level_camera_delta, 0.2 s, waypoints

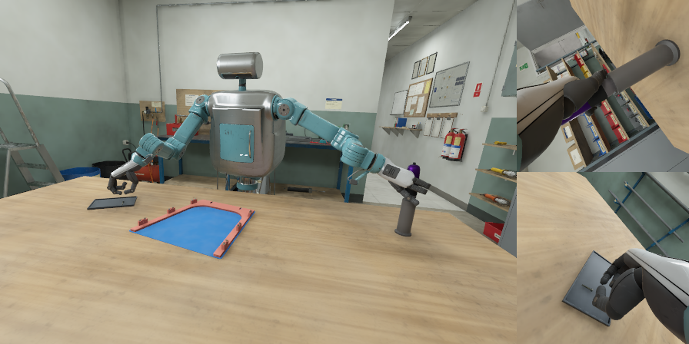R -502 321 848, 1 100 -8, -96 -1 -26, 0, tips 18 37 106, 19 57 108, 7 43 74. L 520 201 724, 88 34 34, -34 -6 94, 0, tips 64 -96 79, 22 -64 96, 5 -54 87. Base. Camera 353, 1 24 97, 100 -4 0

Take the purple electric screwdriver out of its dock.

R500500500t500500500i499500499m500500500 L503500499501501503500t501501501i500505496m500503495 B500500500
